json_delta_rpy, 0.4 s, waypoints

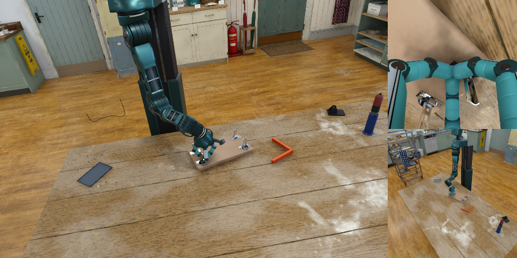R 285 275 33, 1 0 -100, 66 -75 1, 0, tips 0 -8 136, 7 4 136, -7 4 136. Base. Camera 1237 426 870, -81 -16 -56, -12 99 -11

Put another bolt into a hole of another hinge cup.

{"arm": {"position": {"x": -0.4, "y": -0.3, "z": -2.2}, "rotation": {"roll": 0.1, "pitch": 0.3, "yaw": -0.1}, "thumb": {"thumb_x": 0.0, "thumb_y": 1.2, "thumb_z": -1.0}, "index": {"index_x": -2.1, "index_y": -1.0, "index_z": -1.1}, "middle": {"middle_x": 1.8, "middle_y": -0.9, "middle_z": -1.0}}, "base": {"forward": -0.1, "left": 0.0, "turn_left": 0.0}}
